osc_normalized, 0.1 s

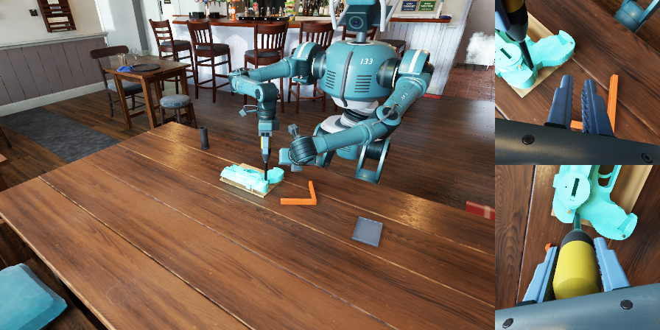R 475 -150 950, 0 0 -100, -87 -50 0, 37. L 487 -30 933, -61 -47 -64, -57 82 -5, 12. Base. Camera 1279 373 1443, -69 -52 -51, -59 80 -3

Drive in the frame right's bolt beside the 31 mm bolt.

[0.000, 0.000, 0.000, 0.000, 0.000, 0.000, 1.00, 0.000, 0.000, 0.000, 0.000, 0.000, 0.000, 0.79, 0.000, 0.000, 0.000]
